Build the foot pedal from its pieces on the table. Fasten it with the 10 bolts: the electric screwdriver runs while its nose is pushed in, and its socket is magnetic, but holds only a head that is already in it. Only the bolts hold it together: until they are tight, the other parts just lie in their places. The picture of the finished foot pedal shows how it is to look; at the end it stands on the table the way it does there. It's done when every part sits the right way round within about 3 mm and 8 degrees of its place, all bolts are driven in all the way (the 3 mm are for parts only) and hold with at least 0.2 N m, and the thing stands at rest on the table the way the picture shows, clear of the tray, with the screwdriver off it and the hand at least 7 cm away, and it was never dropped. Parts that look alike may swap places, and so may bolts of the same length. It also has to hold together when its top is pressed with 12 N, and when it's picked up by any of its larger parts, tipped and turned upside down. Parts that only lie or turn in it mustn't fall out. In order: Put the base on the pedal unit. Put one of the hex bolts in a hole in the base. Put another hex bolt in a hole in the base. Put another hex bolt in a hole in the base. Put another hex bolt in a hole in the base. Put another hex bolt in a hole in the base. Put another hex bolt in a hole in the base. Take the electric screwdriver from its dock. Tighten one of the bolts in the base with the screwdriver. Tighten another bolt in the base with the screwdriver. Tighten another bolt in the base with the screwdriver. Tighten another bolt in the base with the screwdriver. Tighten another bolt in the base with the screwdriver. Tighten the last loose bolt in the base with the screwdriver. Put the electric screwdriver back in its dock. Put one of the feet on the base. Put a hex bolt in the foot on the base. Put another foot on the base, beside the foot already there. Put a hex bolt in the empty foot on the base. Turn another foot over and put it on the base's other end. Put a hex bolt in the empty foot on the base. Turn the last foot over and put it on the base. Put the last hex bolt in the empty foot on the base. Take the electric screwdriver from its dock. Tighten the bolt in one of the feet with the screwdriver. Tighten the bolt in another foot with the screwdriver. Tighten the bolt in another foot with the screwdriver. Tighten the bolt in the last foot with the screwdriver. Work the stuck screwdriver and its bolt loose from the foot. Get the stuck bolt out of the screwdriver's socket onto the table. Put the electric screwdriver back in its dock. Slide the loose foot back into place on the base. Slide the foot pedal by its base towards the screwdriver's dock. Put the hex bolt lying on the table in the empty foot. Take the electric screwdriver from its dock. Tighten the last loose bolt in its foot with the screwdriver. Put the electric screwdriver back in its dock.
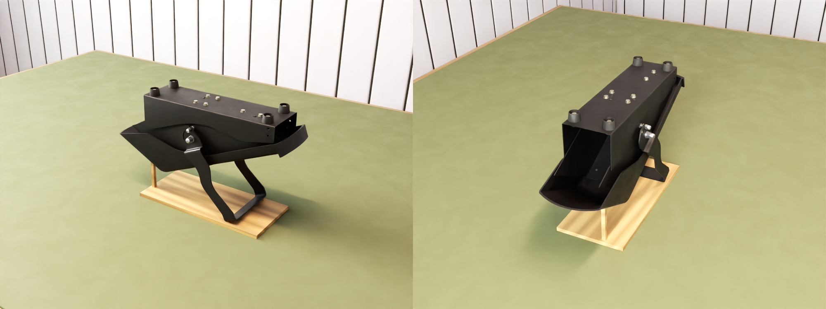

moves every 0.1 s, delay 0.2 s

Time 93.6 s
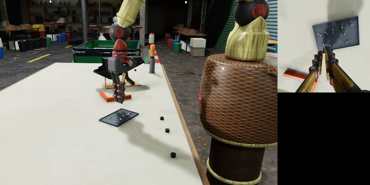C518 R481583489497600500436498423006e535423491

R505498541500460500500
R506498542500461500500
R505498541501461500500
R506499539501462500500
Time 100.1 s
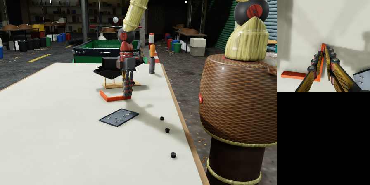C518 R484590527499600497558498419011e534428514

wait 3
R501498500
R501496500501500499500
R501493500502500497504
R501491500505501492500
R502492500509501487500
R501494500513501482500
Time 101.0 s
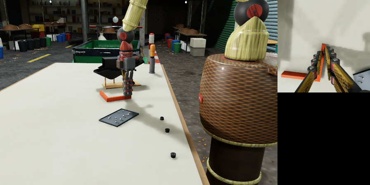C518 R484589528501600498558498419011e534427514

R502496500515501479504
R501496501516501478497
R502497502516501477500
R501497501516500477500
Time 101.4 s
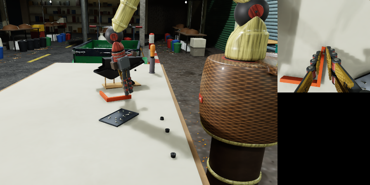C518 R485587528522597513556498418016e528432507

R501499500516500478500
R500500499516500478500
R500501498516500477500
R498502498516500477500
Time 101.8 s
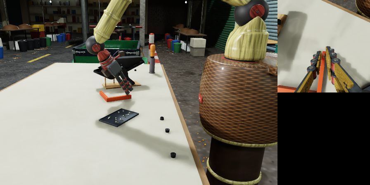C518 R485586528550581531555498417013e516448500

R499503499515500477500
R499504499515500478500
R501504499514499479500
R501503499512499483500
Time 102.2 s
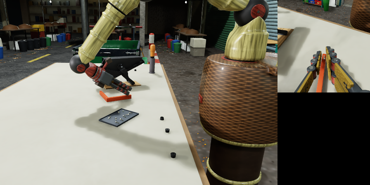C518 R484586528571553545554499416013e506473494

R502502499509500488500
R502500500505500494500
hold
hold
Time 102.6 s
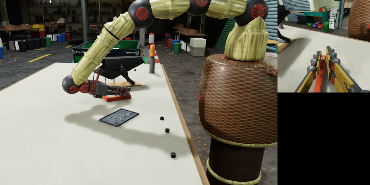C518 R483587527581528552554499416013e504496491

hold
hold
R501499501
hold
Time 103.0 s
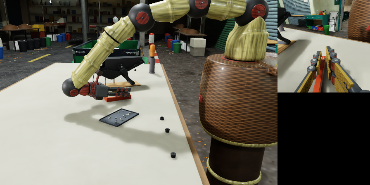C518 R483587527581525552554500416013e504499491

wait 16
R502500501
R502502500
R501503500
R501502500
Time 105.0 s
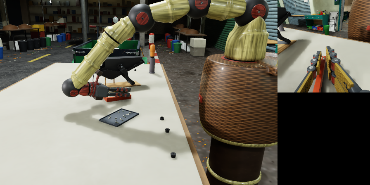C518 R483588527581525552554500416013e504499491

R501501500
R501501501
R501501501
hold
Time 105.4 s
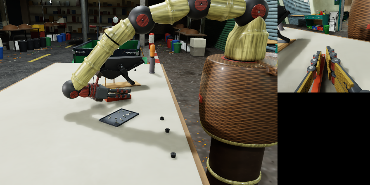C518 R483589527581525552554500416013e504501491

R502500501
hold
hold
hold
hold
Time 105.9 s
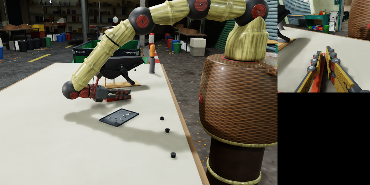C518 R483590527581525553554500416013e504502491

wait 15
R501499501500500500487
hold
hold
R502499501499500500500
hold
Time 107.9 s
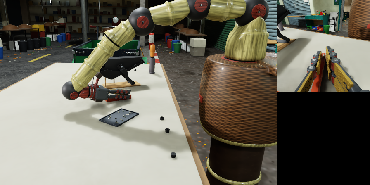C518 R483590527581525553554500416013e504502491

R502499500
hold
hold
hold
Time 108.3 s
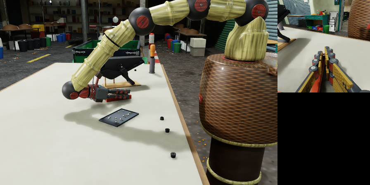C518 R483590527581525552554499416006e504502491

hold
hold
hold
hold
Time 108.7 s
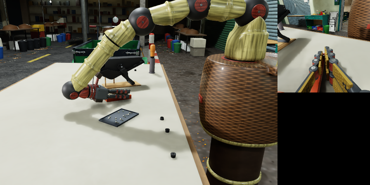C518 R483590527581525552554499416006e504502491

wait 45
R501498501
R502493501
R502486502499500502500
R501477505497500505500
R499470509494500509500
R497465514490500514500
R497462517488500518500
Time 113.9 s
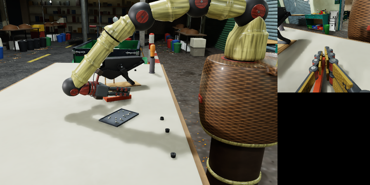C518 R483586527581527552555499416006e504495491

R497459520486500520500
R498457521485499521500
R497456522484498521500e529419523
R498455522484498521500
